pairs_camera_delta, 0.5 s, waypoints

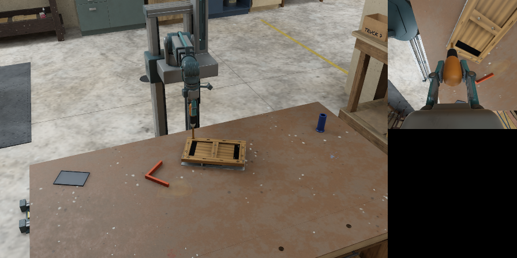R -8 -92 1894, 1 83 55, 34 52 -78, 34. Base. Camera 1209, -2 -83 -56

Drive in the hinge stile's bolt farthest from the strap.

position x=+0 y=+3 z=+2 grip=-34 | base forward=+0 left=+0 turn_left=+0.0
